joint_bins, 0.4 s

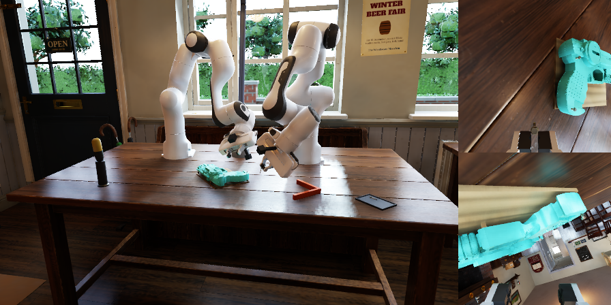R joints 100 22 -30 140 -83 47 0, 338 31 103, 85 -12 -51, 34 87 37, 43. L joints -14 18 26 139 62 37 -85, 509 188 101, -5 -65 -76, -64 -56 52, 6. Camera 1712 312 474, -95 -21 -25, -21 98 -2

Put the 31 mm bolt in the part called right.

128 128 128 128 128 128 128 138 148 133 153 122 141 96 67 0
